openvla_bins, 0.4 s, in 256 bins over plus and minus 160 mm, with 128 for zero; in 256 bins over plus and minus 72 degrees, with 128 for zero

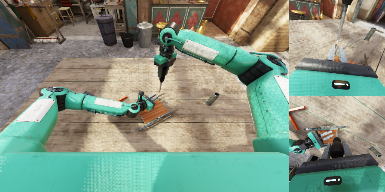R 106 -127 580, 1 62 78, 81 -46 36, 37. L 78 0 697, 69 -40 61, 71 56 -43, 14. Base. Head 0 52. Camera 649, 0 -61 -79

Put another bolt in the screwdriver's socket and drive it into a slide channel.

127 145 150 128 128 128 65 102 150 137 98 105 147 0 128 128 128 128 128
